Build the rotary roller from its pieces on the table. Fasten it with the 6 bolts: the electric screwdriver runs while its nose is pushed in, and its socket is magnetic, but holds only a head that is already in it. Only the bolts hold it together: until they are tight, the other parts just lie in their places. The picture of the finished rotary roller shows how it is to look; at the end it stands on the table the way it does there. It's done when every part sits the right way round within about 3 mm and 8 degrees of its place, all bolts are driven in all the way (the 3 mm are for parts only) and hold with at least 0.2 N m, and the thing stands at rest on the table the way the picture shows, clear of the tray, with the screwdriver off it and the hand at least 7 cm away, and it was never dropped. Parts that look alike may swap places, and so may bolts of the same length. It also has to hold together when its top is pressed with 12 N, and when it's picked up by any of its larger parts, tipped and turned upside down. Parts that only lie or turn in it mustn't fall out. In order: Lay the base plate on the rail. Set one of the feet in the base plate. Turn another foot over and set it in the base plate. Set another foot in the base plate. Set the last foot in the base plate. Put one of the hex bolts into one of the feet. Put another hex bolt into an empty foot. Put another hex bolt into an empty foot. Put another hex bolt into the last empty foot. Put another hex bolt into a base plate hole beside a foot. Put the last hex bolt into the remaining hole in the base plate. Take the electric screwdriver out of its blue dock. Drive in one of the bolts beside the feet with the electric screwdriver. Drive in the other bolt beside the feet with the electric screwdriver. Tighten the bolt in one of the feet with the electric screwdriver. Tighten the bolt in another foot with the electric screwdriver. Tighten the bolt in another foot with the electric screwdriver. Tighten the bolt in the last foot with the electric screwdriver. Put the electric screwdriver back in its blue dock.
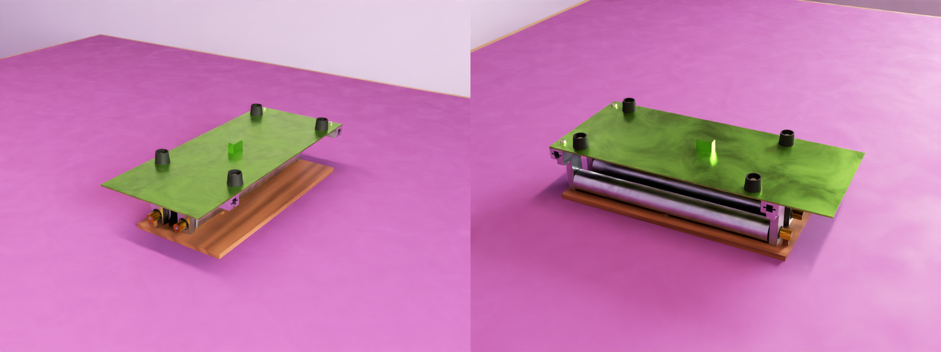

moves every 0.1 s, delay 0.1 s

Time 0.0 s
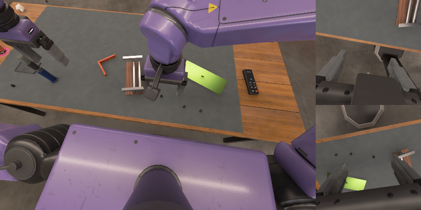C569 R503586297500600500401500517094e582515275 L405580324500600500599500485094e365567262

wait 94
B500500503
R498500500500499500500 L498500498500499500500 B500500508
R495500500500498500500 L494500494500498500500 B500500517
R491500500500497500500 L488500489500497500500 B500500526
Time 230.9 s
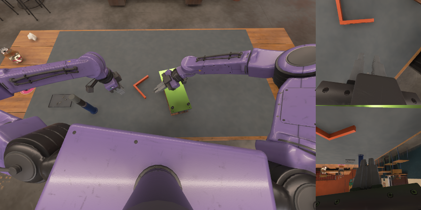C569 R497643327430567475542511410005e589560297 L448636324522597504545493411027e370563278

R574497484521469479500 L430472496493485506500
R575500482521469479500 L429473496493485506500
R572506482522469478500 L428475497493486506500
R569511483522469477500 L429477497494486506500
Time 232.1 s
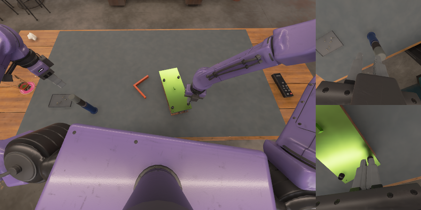C569 R543654316499600498598500482005e577527289 L383614323508599491581488442027e366581247

R502509500 L426485496494485507500
R501506500 L424488495493484507500
L423491496493483507500
L422496496492481507500
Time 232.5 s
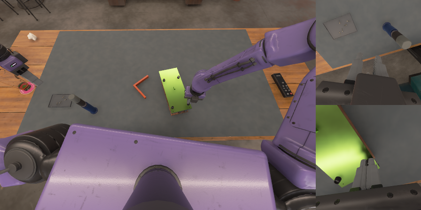C569 R544657315500600499599500483005e574528290 L361610322504599486589490456027e365577248

R499500500 L426505496491479508500
L432515496490477509500
L445529496490477510500
L458542496491478509500
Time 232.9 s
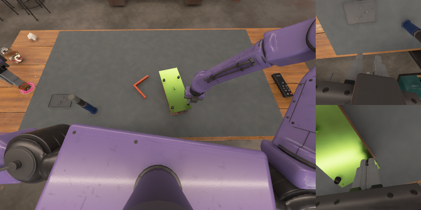C569 R544657315500600499599500484005e574528291 L339612321501597477597493478027e365573254

L472555497494484508500
L482564497496489505500
L490570499
L494574500
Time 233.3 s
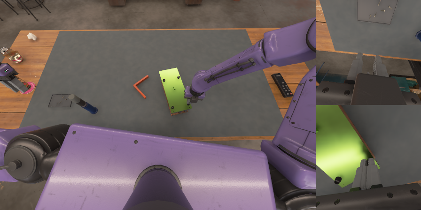C569 R544657315500600499599500484005e574528290 L330628320500595469600499496027e365572260

L497575501
L498575502
L499573501
L500570500
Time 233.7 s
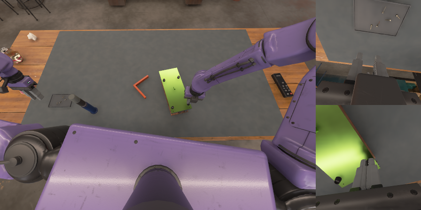C569 R544657315500600499599500483005e574528291 L329651320500595468600499497027e366571267

L500561500
L499551500
L499536501
L499524501
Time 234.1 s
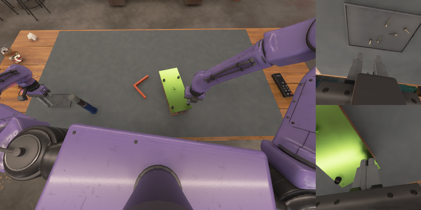C569 R544657315500600499599500484005e574528290 L329670320499595469600500497027e370572279

hold
hold
hold
hold
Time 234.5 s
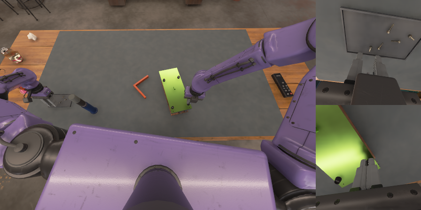C569 R544657315500600499599500483005e574528291 L329674320499595470600500497027e372575283

hold
L500500500
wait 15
R501499500
R501498500
R502498501
R501499501
R501501501
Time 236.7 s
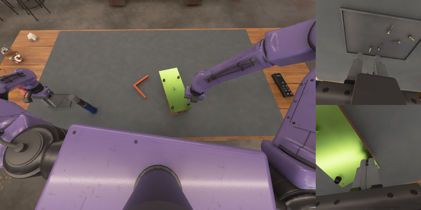C569 R544657316500600499599500483005e574528290 L329674320499595470600500497027e372575283

R500502501
R500503500
hold
hold
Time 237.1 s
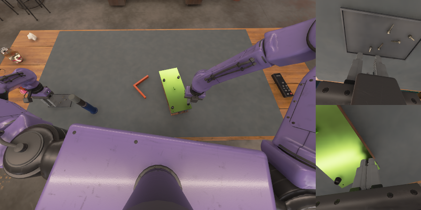C569 R544657316500600499599500483005e575529291 L329674320499595470600500497027e372575283

R500501500
hold
hold
hold
hold
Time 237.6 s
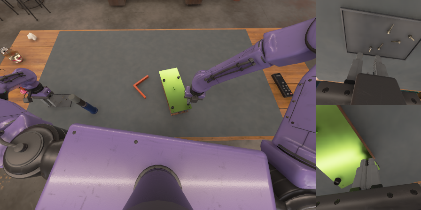C569 R544658316500600499599500484005e574529291 L329674320499595470600500497027e372575283

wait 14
R500501500
R500502500
R500503500
R500504500
R500504500
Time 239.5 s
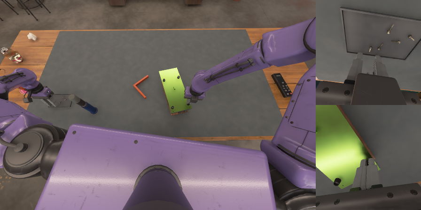C569 R544658316500600499599500484005e574529291 L329674320499595470600500497027e372575283

hold
R501503500
hold
hold
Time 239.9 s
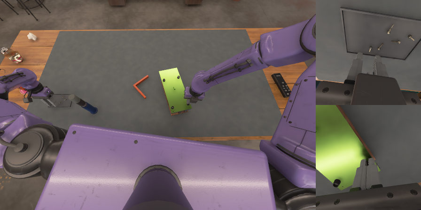C569 R544659316500600499599500484005e574530292 L329674320499595470600500497027e372575283

hold
hold
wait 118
L500501500500500501485
R500500500 L500504500
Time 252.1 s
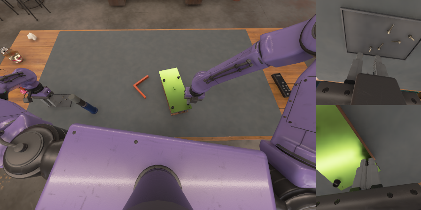C569 R544659316500600499599500483005e574530292 L329674320499595470600500497027e372575283

L501507500
L501510499500500500500
R500500500501500500515 L500510499
R500500500501500500507 L500509499
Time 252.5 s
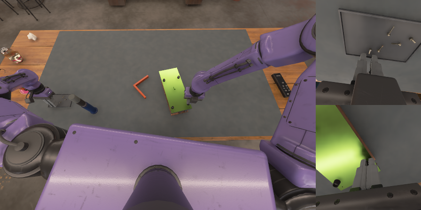C569 R544659316500600499599500483005e574530292 L329677320498595470600501497012e373576284

hold
hold
L500501500
L500501500500500500488
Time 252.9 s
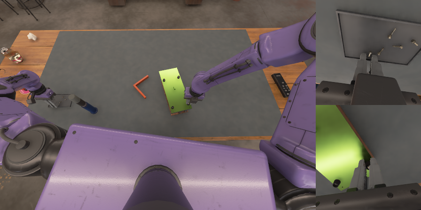C569 R544659316500600500599500484012e573530292 L329678320498595470600501497012e374577285

hold
hold
hold
hold
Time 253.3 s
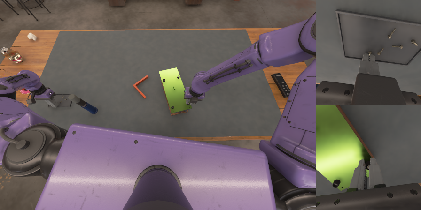C569 R544659316500600500599500483012e573530292 L329678320499595470600501497002e374577285

hold
R500499500
R500495500
R500489500
R500480499
R500472499
R500470500
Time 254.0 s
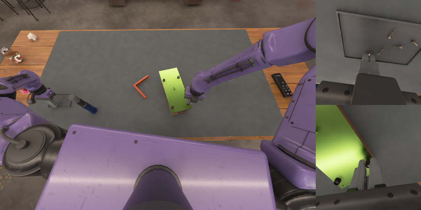C569 R544657316500600500599500483012e574528290 L329678320499595470600501497002e374578285

R499473500
R500482501
R499490500
hold
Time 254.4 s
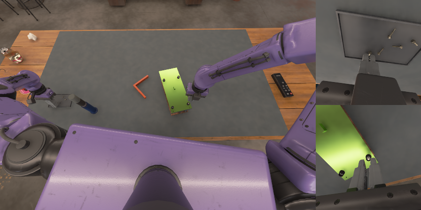C569 R544648316500600500599500483012e577523286 L329678320498595470600501497002e374578285

hold
hold
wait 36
R500497501500499500500 L500498500
R500493501501498500500 L500494500
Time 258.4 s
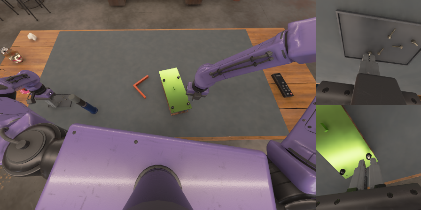C569 R544648316500600500599500483012e578522285 L329678320499595470600501497002e374577285

R499491501e512499495 L500492500
Re525508496 L500492500
Re538520499
Re546529499
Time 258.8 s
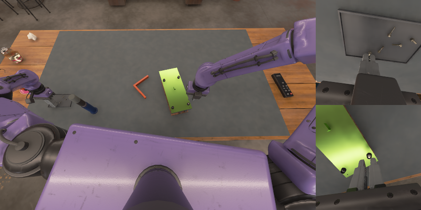C569 R544645316500600501599500485012e581522284 L329677320499595470600500497002e373576284

Re549535499
R500499501501499501506e547538497 L501498500500501500500
R495490502505493502500e538527492 L503487500501505498500
R487480502510486504497 L507473501502510496500
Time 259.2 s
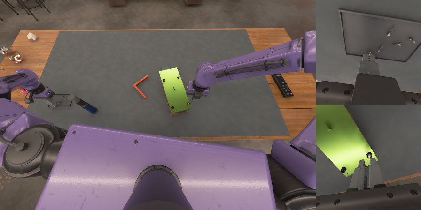C569 R543645316500600501599500486017e595532283 L329676320498595470600501497002e373576284

R473472502515477507500 L516459502503517493500
R458469501520471509500 L526451504505524491500
R444474501521468510500e498497499 L539450506505528489500
R435481501522467510500 L550452509506531489500e489509445
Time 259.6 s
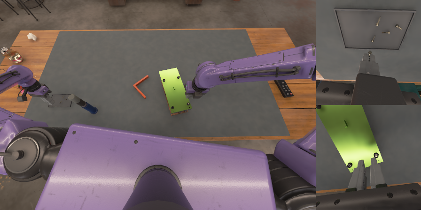C569 R537639316493599513600507505014e602534279 L333666321500596472598495483002e368571273

R429490503521468510500e481508520 L558458510505530490500
R426497504520469510500 L563463510505529490500
R425504504520469510500e473525531 L567470509505527490500
R424508504520469510500 L569475508504526490500
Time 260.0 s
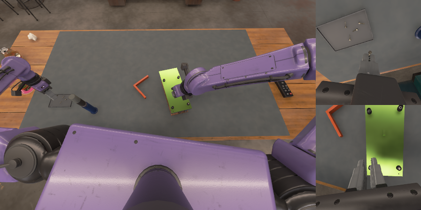C569 R518634318477593529591510540014e597535284 L349653323502598478587487452002e365575257

R427514506521469510500 L571480508504524491500
R432518508521469511500e483556529 L573483508504523491500
R443523511518473510500e488559523 L574486508504522491500
R454525512514478508500 L574489508504522491500e500494510
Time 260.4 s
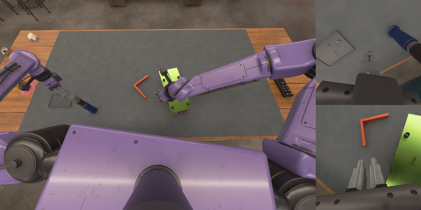C569 R496638320457582537572506569014e589545294 L370646326506598482570483431002e365576254

R468522511509486505500 L574491507503522491500
R480517509 L574493507503522492500
R489511505 L574496507503521491500
R495506503501499501500 L575498507504521491500
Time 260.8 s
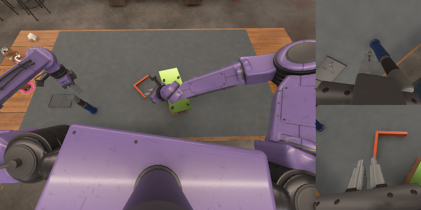C569 R484645323445575538557501582014e584559299 L392643328510598484551481416002e365574257

L576499506504521491500
L577499506504521492500
L578501506504522492500
L578502507504522491500
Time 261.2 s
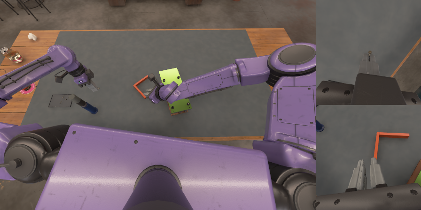C569 R482646324444574538557501583014e584561299 L414642330515598485529481406002e366570267

L578504507504523491500
L577505506504523490500e523487551
L576507504505525490500
L575510502505527489500
